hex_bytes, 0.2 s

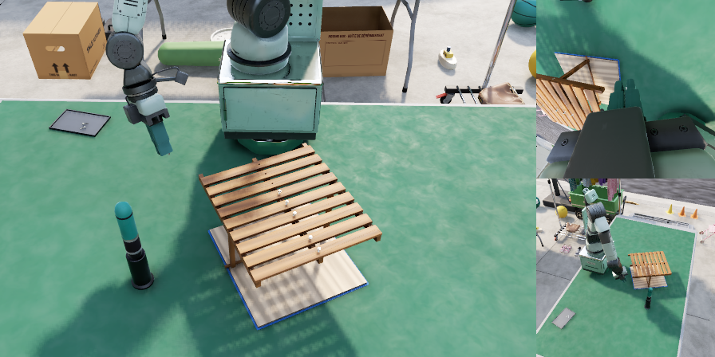R -228 709 859, 24 94 -25, -52 34 78, 6. Camera 910, 0 68 73, 100 0 0

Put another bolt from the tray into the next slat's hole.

6CF62282477D78A96AFFC
